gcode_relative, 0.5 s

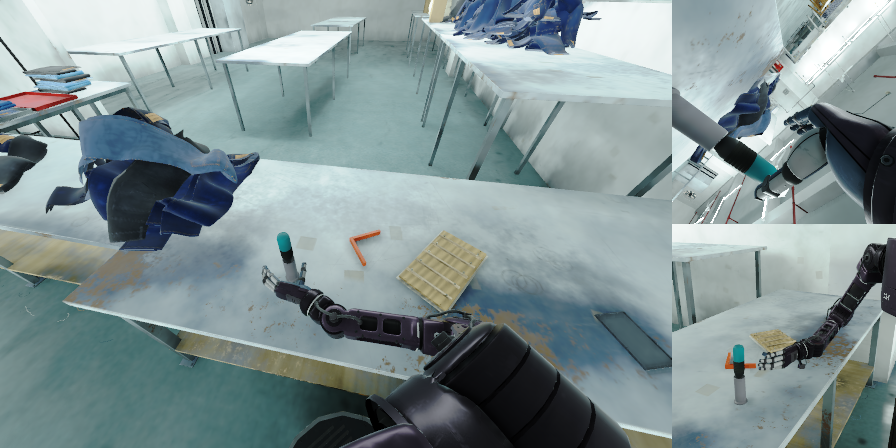R 495 -136 165, 94 -34 1, 34 94 0, 81, tips 13 -11 103, 18 88 105, 3 90 105, -10 90 102, -24 88 86. Base. Head -34 44. Camera 118 -48 694, 59 -40 -70, -56 -83 0

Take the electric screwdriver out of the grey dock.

G91 G1 X21.8 Y-12.0 Z-3.4
